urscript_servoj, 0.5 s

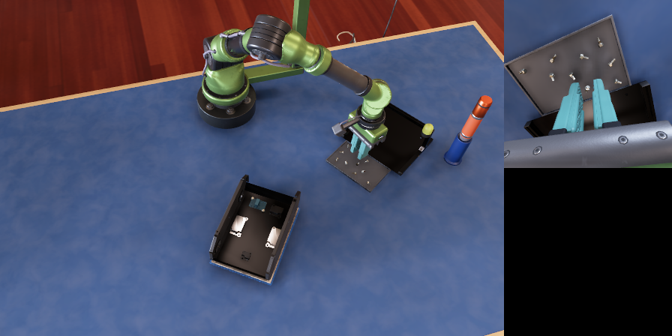R joints -8 44 53 108 -61 61 -44, 272 302 33, 0 0 -100, -94 -35 0, 17. Camera 962 -178 1086, -55 15 -82, 26 97 0
servoj([-0.1359, 0.7637, 0.9207, 1.8848, -1.0604, 1.0575, -0.7632])
rq_move(208)

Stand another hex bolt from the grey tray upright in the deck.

servoj([-0.1269, 0.8264, 0.9473, 1.8862, -1.1450, 1.0532, -1.0256])
rq_move(219)
